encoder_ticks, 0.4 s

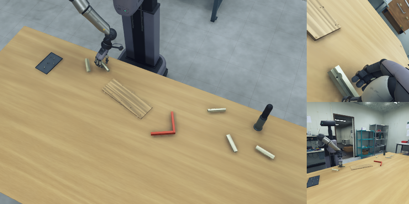R joints 120 5 45 118 -113 -65 138, 430 20 25, 0 0 -100, 94 -33 0, 29, tips 12 18 105, 17 60 106, 3 60 106, -11 60 102. Torso joints 681. Base. Camera 1412 829 1552, -48 -23 -85, -42 91 -1
3409,2103,2565,3393,757,1313,3615,29,12,18,105,17,60,106,3,60,106,-11,60,102,681,0,0,2048

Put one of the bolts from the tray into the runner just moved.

3443,2122,2584,3407,790,1310,3585,29,12,19,105,17,60,106,3,60,106,-11,60,102,681,0,0,2048
